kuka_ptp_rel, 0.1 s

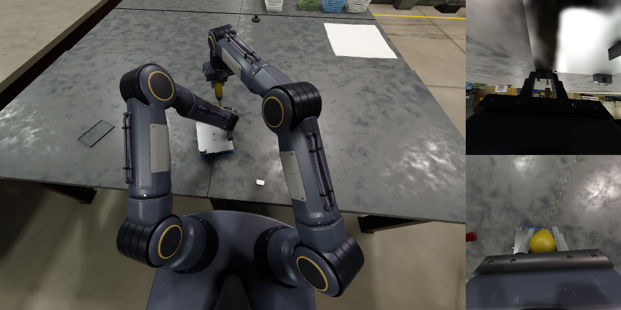R joints -36 65 -6 36 -14 65 5, 652 138 229, 35 20 -91, 49 -87 0, 34. L joints -8 57 9 95 -118 47 -57, 644 123 57, 73 22 -64, -29 96 0, 32. Torso joints 454. Base. Camera 41 8 692, 51 5 -86, 11 -99 0

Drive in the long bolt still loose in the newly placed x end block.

R: PTP_REL {A1 0.00, A2 -0.07, A3 -0.01, A4 0.22, A5 -0.01, A6 -0.15, A7 0.03}
R: GRIP(0.4)
L: GRIP(20.2)
